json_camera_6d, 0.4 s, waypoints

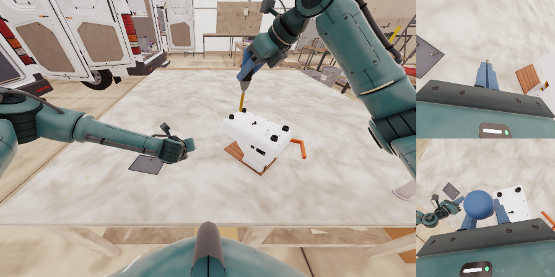R 116 -198 431, -40 31 86, 76 -42 50, 36. L -100 34 599, 3 0 100, 96 -29 -2, 2. Base. Head 0 40. Camera 532, 0 -77 -64
{"right": {"position": [0.116, -0.198, 0.431], "rotation": [-0.514, -0.855, 0.066, 0.758, -0.418, 0.500], "gripper": 0.036}, "left": {"position": [-0.100, 0.034, 0.599], "rotation": [-0.293, -0.956, 0.010, 0.956, -0.293, -0.024], "gripper": 0.002}, "base": [0.000, 0.000, 0.000], "head": [0.001, 0.698]}

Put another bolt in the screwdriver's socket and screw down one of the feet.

{"right": {"position": [0.066, -0.198, 0.431], "rotation": [-0.637, -0.770, -0.041, 0.591, -0.522, 0.615], "gripper": 0.026}, "left": {"position": [-0.040, 0.013, 0.594], "rotation": [-0.134, -0.969, -0.208, 0.982, -0.102, -0.159], "gripper": 0.000}, "base": [0.000, 0.000, 0.000], "head": [0.001, 0.699]}
